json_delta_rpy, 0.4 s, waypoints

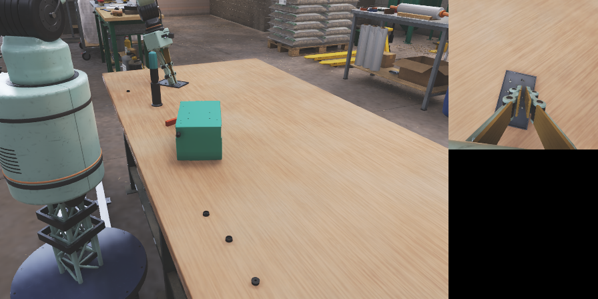R 787 107 29, 5 -29 -95, -99 -12 -1, 10. Base. Camera -607 -960 538, 78 43 -46, 48 -88 0

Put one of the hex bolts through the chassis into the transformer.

{"arm": {"position": {"x": 0.1, "y": 0.0, "z": -0.2}, "rotation": {"roll": 0.0, "pitch": 0.0, "yaw": -0.1}, "grip": 0.04}, "base": {"forward": -0.2, "left": 0.1, "turn_left": 0.0}}
